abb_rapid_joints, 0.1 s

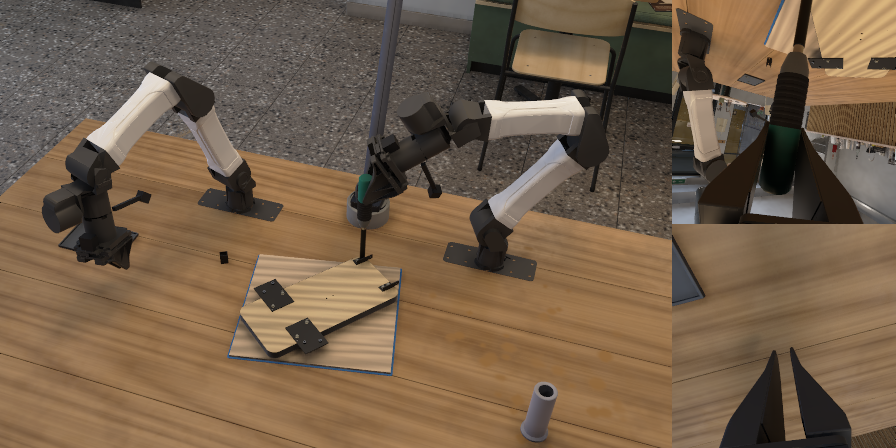R joints -21 21 92 61 80 -20, 389 -412 63, 15 12 -98, 1 99 12, 13. L joints 65 -39 129 32 89 0, 175 45 202, 34 -77 -53, 91 41 -1, 30. Camera 1355 363 1150, -73 -24 -64, -32 95 1
T_ROB_R: MoveAbsJ [-21.1,21.1,92.0,61.0,80.3,-19.5], vmax, fine, tool0;
T_ROB_R: g_MoveTo 13.5;
T_ROB_L: MoveAbsJ [65.2,-39.5,129.4,32.3,89.1,-0.2], vmax, fine, tool0;
T_ROB_L: g_MoveTo 29.7;

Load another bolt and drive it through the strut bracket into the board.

T_ROB_R: MoveAbsJ [-26.9,22.8,90.6,61.8,82.6,-20.9], vmax, fine, tool0;
T_ROB_L: g_MoveTo 19.7;
